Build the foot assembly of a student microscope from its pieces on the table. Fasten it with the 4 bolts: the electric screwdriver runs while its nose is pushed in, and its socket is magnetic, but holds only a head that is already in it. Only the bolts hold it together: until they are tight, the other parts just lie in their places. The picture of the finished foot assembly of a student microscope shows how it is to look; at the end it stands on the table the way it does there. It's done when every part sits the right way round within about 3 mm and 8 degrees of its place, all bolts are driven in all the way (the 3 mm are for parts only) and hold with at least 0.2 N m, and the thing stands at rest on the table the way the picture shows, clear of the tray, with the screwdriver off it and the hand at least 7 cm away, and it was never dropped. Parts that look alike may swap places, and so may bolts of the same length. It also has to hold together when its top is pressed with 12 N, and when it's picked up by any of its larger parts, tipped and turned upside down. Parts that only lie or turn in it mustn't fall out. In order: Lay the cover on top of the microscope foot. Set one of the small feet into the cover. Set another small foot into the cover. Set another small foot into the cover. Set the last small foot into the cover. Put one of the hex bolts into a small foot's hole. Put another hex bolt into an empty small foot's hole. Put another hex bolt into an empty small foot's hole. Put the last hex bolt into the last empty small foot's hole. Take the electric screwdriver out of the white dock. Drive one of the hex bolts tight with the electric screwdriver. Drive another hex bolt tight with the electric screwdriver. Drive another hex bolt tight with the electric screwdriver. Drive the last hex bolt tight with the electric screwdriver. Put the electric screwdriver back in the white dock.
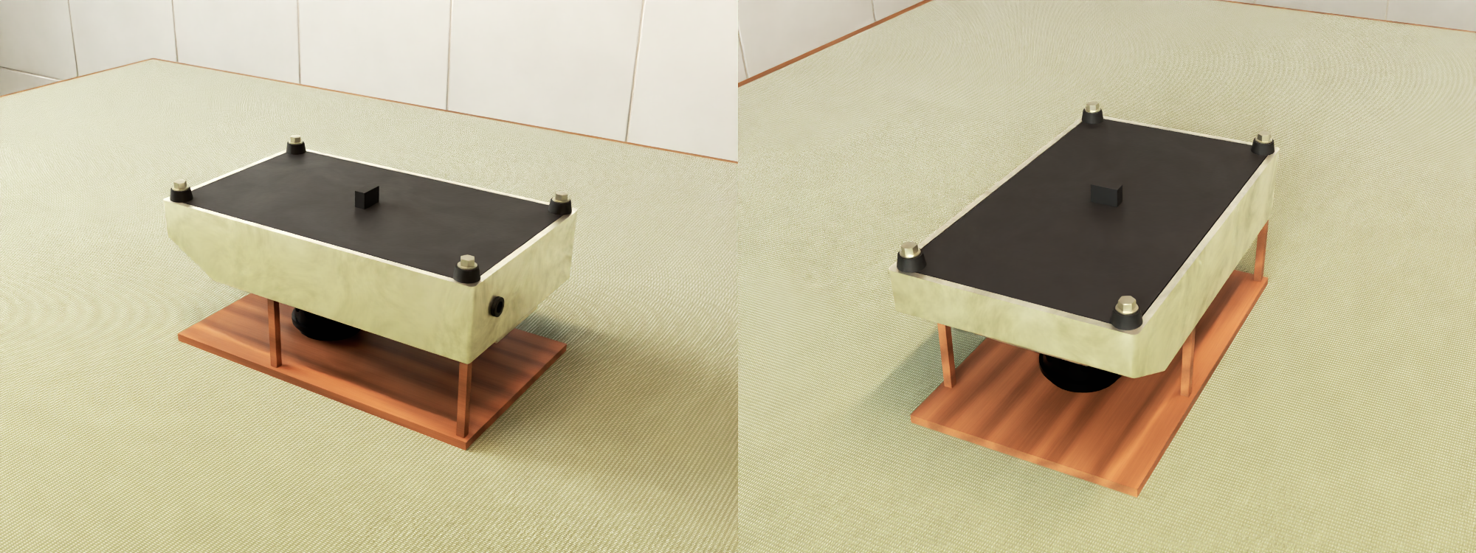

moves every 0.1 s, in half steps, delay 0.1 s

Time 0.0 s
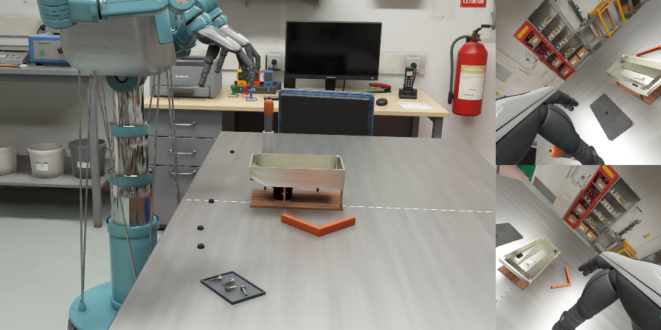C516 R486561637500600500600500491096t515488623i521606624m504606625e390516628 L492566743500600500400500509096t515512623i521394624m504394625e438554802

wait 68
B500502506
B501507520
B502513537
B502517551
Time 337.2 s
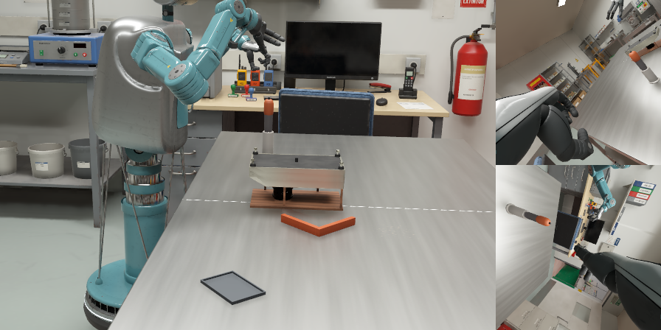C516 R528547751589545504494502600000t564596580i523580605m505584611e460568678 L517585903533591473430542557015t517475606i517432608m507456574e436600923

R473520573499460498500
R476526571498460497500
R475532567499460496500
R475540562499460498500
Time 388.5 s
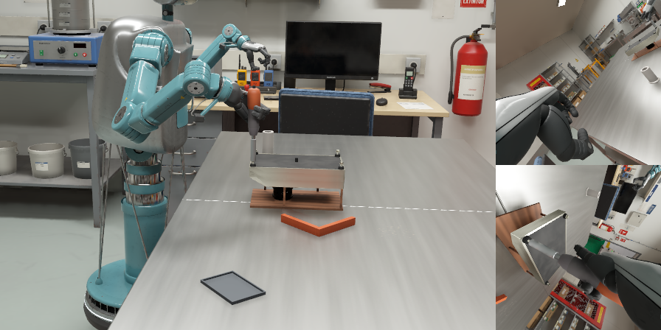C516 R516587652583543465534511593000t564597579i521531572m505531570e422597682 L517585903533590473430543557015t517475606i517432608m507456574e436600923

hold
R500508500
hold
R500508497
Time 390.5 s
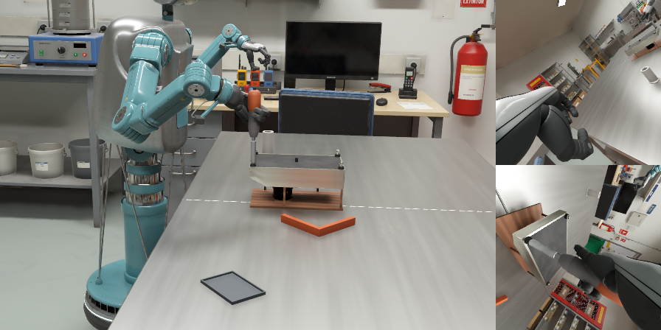C516 R516589652583544465534511593000t564597579i521531572m505531570e422597682 L517585903533590473430543557015t517475606i517432608m507456574e436600923

R502508499
hold
R500510500
hold
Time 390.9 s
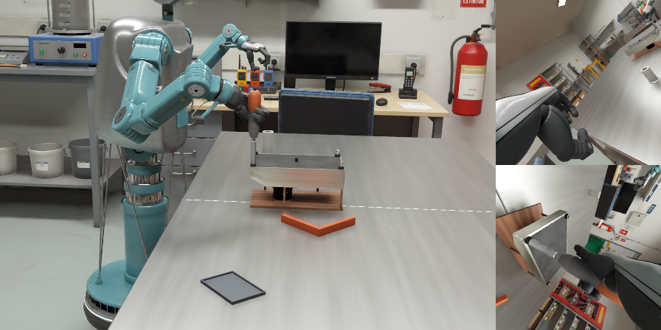C516 R516589652583544465534511593000t564597579i521531572m505531570e422597682 L517585903533590473430543557015t517475606i517432608m507456574e436600923

hold
hold
hold
hold
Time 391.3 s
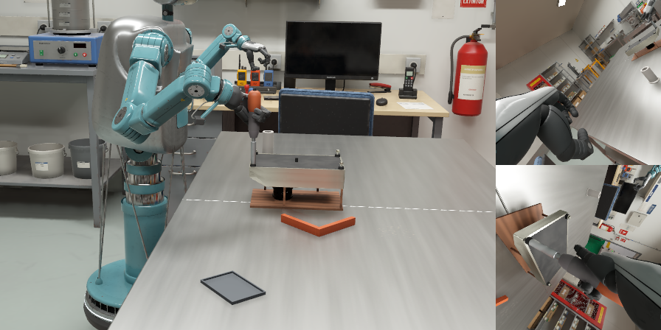C516 R516589652583544465534511593000t565596579i521532573m505532571e422597683 L517585903533590473430543557015t517475606i517432608m507456574e436600923

hold
R500508500
R498508501
R498510501
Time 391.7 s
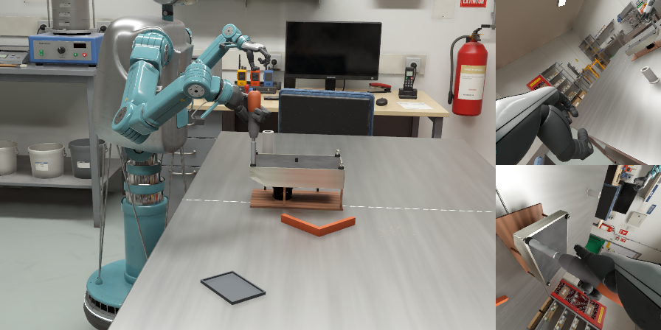C516 R516589652583544465534511593000t565597579i521531572m505531570e422597683 L517585903533590473430543557015t517475606i517432608m507456574e436600923

hold
hold
hold
hold
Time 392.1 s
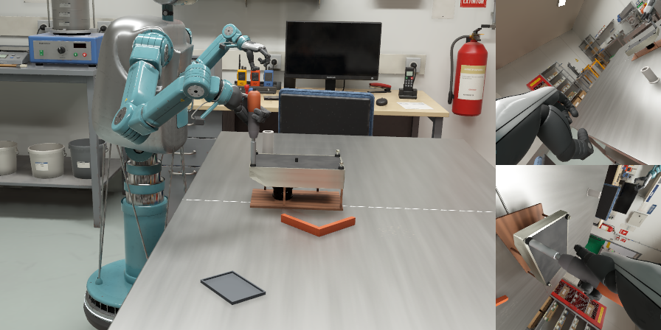C516 R516589652583543464534511593000t565597579i521531572m505531570e421598683 L517585903533590473430543557015t517475606i517432608m507456574e436600923

hold
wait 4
Re519522515
hold
hold
